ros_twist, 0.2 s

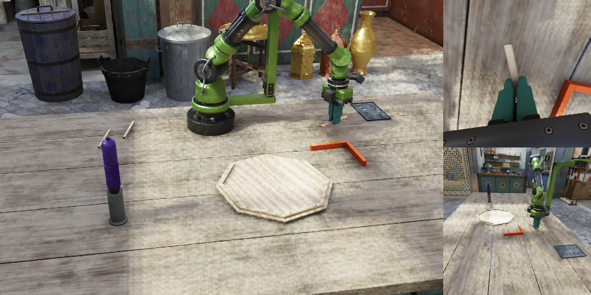R 122 409 813, 0 4 -100, 90 44 2, 8. Camera 1481 -205 1527, -86 14 -50, 16 99 1

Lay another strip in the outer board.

twist: {linear: {x: 0.042, y: -0.004, z: 0.038}, angular: {x: 0.32, y: -0.06, z: 0.51}}
gripper: {position: 0.000}
